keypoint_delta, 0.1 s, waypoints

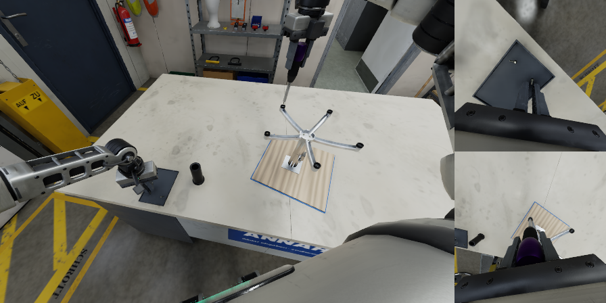R 212 214 537, 0 100 0, 95 0 31, 37. L -290 551 285, 0 100 0, -95 0 -32, 9. Base. Head -18 50. Camera 572, 0 77 64, 100 0 0

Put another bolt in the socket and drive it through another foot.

R500507499510500503490500498 L500506499495500499504500502 B500500500 E503500
